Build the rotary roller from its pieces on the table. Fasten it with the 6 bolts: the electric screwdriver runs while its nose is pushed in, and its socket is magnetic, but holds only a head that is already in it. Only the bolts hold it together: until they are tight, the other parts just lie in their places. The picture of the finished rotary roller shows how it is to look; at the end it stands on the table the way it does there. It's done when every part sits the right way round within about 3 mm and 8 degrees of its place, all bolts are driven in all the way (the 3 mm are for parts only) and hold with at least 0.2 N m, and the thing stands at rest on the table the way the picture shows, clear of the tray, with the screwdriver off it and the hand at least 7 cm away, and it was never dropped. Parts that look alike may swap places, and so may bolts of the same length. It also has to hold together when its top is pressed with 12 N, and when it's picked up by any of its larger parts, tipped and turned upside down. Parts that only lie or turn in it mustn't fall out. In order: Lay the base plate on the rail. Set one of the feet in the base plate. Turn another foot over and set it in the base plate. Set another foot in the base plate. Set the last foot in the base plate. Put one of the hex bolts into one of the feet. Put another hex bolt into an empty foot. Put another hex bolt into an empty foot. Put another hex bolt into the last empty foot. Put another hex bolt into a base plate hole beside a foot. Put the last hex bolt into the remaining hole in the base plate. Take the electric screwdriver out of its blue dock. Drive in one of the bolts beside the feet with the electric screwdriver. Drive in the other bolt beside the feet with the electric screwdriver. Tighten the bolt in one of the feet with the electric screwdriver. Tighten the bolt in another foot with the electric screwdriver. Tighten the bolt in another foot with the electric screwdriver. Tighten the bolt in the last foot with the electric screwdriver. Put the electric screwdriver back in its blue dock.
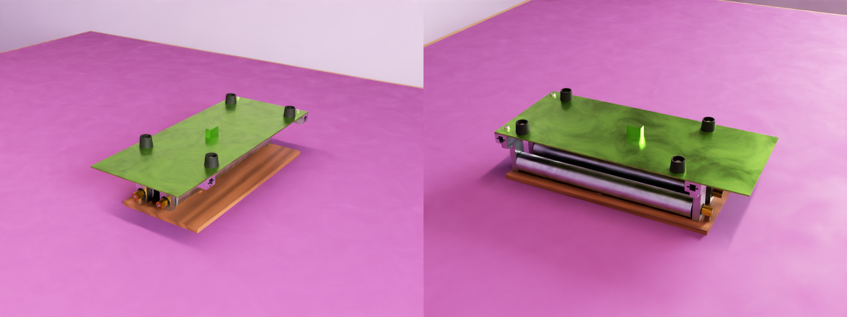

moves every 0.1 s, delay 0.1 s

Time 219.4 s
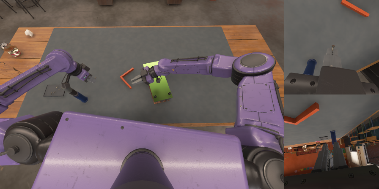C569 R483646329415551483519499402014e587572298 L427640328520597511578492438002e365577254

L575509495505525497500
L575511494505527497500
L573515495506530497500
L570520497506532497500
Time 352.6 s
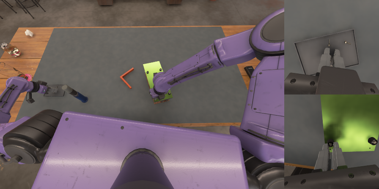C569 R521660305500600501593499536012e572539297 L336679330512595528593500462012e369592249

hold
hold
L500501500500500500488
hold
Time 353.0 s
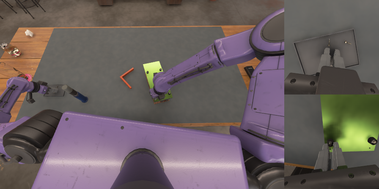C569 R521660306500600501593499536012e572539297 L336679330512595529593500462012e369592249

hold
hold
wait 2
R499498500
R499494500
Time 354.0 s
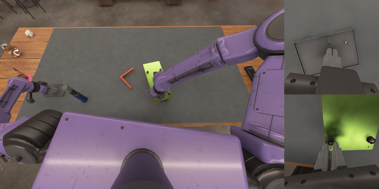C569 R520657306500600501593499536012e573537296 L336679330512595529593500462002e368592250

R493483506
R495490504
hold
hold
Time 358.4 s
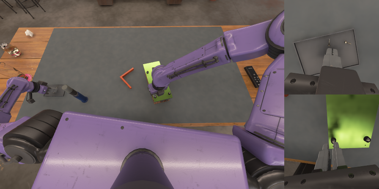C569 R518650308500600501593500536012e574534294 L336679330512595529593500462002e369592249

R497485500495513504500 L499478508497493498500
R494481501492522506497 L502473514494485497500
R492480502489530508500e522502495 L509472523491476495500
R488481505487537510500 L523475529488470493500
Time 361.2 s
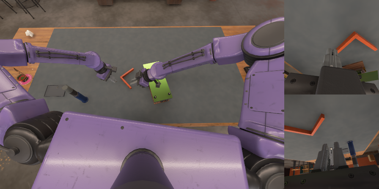C569 R482646328434575510484499401014e574547299 L454657336528596495539493592002e385551299

L560483478492479494500e530482519
L548482481493483495500
L535484486495488496500
L521489492
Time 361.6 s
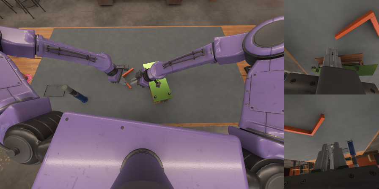C569 R482645328434575510484499401014e574546299 L471652330534594494519500598002e395546305

L510494496
L504497499
hold
hold
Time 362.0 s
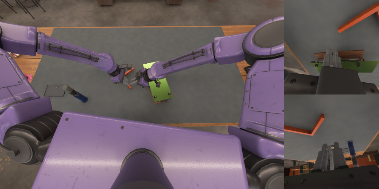C569 R482645328434575510484499401014e575546299 L475650328536593493515501599002e398543306

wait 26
R499502500
R498504500
R496506500
R496506501
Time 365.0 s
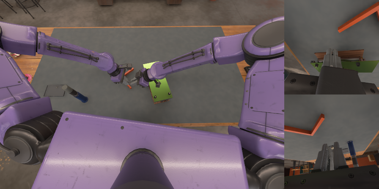C569 R482646328434575510484499401014e574547299 L475650328536593494515501599002e398543306

R496505501
R497504500
R498503500
hold
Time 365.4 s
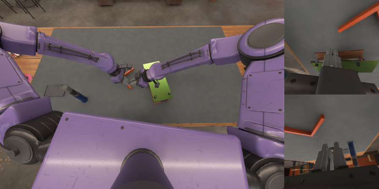C569 R481647328434575510484499401014e573548300 L475650328536593494515501599002e398543306

hold
hold
R500500500500500500486
hold
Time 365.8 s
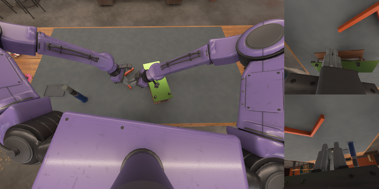C569 R481648328434575510484499401014e573549300 L475650328536593494515501599002e398543306

hold
R500500500
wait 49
L500500500500500500514
L500500500500500500510
hold
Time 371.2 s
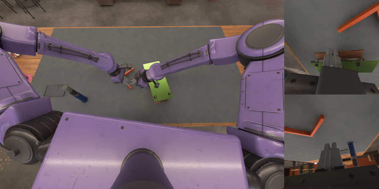C569 R481648328434575510484499401005e573549300 L475650328536593494515501599008e398543306

hold
hold
L496500501
R501498499 L491501503
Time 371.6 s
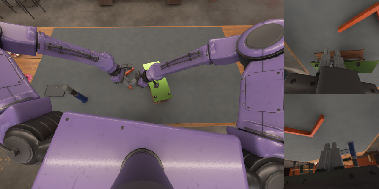C569 R481648328434575510484499401005e573549300 L475650328536593494515501599012e398543306

R505494499500498499500 L479503508500501500500
R511489500501496498500 L467504514500502500500e472516484
R518484503503489494500 L454505520500503500500
R525482507506482489500 L444506524500504499500
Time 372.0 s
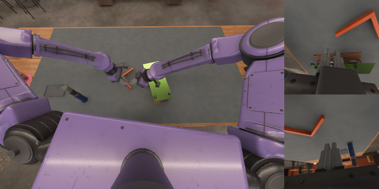C569 R482646328435575509486500401005e574547299 L468651331536593493516501599012e394545304

R531483515508473484500 L438505525499505499500e464524471
R535486523510467480500 L434504523499505499500
R536491535511464478500 L432503520499505500500
R537497544511462477500 L431502517500505500515e475519471
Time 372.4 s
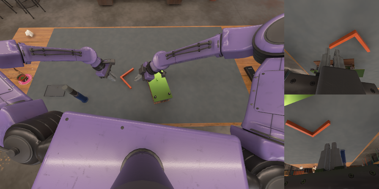C569 R491642332446584500514508401005e576542297 L450652339537592491521501598012e382553296

R536505549511462476500 L431503515500504500500
R534511551511461476500 L431504513500504500500
R529518548512461476500 L431504512500504500500
R525524544512462477500 L431504510499505500500e490513483
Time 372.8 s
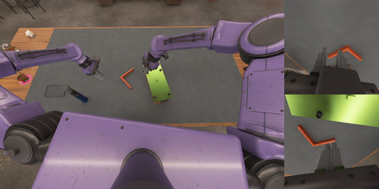C569 R502643346470595493554511416005e570545299 L429654344537592489525501597027e375559287

R520529535511465479500 L431503509499505500500
R515531527510469481500 L431503506499504500500
R510529517508477486500 L431503504500504500500
R505525510505485491500 L430504501500504500500
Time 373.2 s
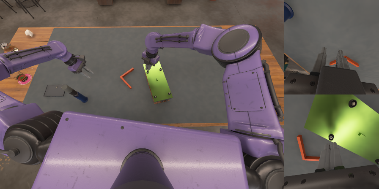C569 R508651356494600496582503442005e560553302 L408654347537592487530501595027e372562282

R502519504503492495500 L429506499500505500500
R501514501 L428506498500505500500
R500509501 L428506497500505500500
R500506501 L429506496499505500500
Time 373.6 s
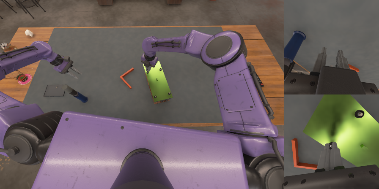C569 R509657358500600499587500451005e555557303 L386656347538592485535501594027e372563282

L430508494499505500500
L432510491499506500500
L436514486500507500500
L442519480500508500500
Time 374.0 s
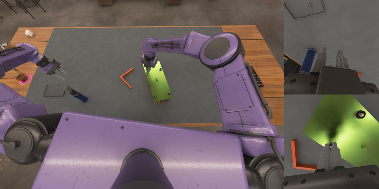C569 R509658358500600500587500451005e555558303 L365658345538591482540501592027e375566288

L456525472500508500500
L470530468500508500500
L484532471500507500500
L493532478
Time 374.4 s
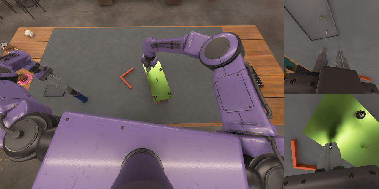C569 R509658358500600499587500451005e555558303 L351666337537591479547501588027e378574292

L498526487500503500500
L500519493
hold
L501505499
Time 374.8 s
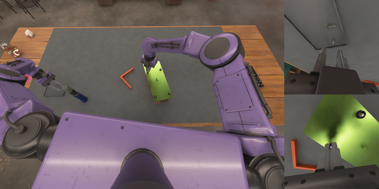C569 R509658358500600499587500451005e555558303 L350674332536591478550501587027e379580292

hold
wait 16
R501500500
R501499501
hold
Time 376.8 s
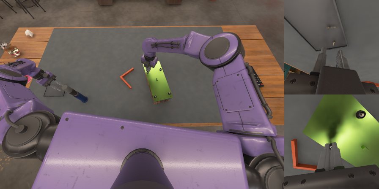C569 R509658358500600500587500451005e555558303 L350674332536591478550501587027e379580292

R501499502
R501500502
R501501501
R500502501
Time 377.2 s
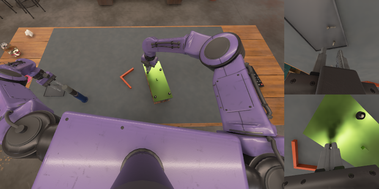C569 R509658359500600499587500451005e555559303 L350674332536591478550501587027e379580292

R500503501
hold
hold
hold
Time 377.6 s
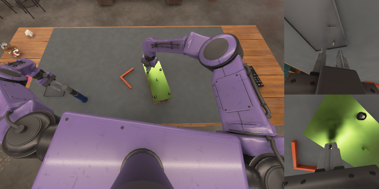C569 R509658359500600500587500451005e555559303 L350674332536591478550501587027e379580292

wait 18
R500501500
R500503499
R501504499
R501504499
R501503499
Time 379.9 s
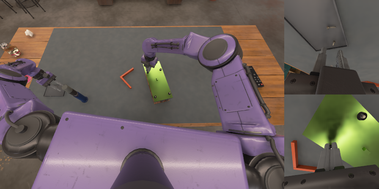C569 R509659359500600500587500451005e554560303 L350674332536591478550501587027e379580292

R501503500
hold
hold
hold
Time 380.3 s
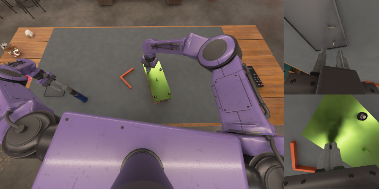C569 R509660359500600500587500451005e555560304 L350674332536591478550501587027e379580292

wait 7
R500500500
R500499500
hold
hold
R500500500
hold
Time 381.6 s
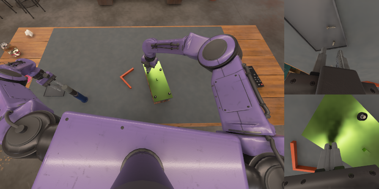C569 R509659359500600500587500451005e554560303 L350674332536591478550501587027e379580292

R500502500
hold
hold
R500502500
L500500500
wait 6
R500500500
R500499500
hold
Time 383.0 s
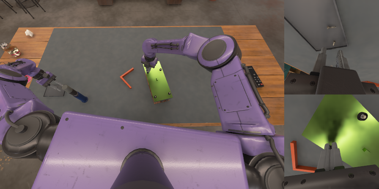C569 R509660359500600500587500451005e554560304 L350674332536591478550501587027e379580292

hold
R500500499
R500501499
R500502499
hold
